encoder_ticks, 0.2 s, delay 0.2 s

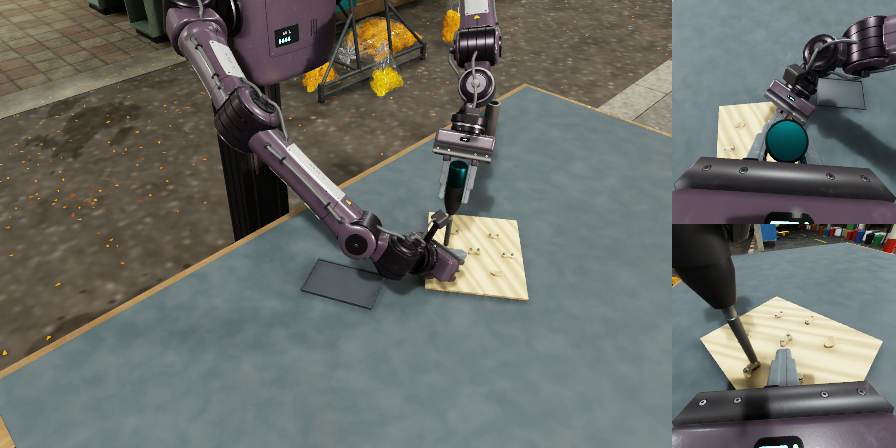R joints 71 16 -122 39 12 51 -102, 650 -13 22, 10 88 -47, 99 -11 1, 0. L joints 99 25 -111 83 -39 12 -89, 614 -15 159, 26 -51 -82, -89 -45 0, 35. Torso joints 685. Base. Camera 1070 -746 772, -57 52 -64, 68 73 -1
2860,2234,657,2496,2190,2623,890,0,3178,2332,789,2987,1603,2179,1039,35,685,0,0,2048

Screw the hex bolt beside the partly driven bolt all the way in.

2856,2228,652,2487,2184,2623,890,0,3173,2329,788,2979,1608,2182,1036,0,684,0,0,2048
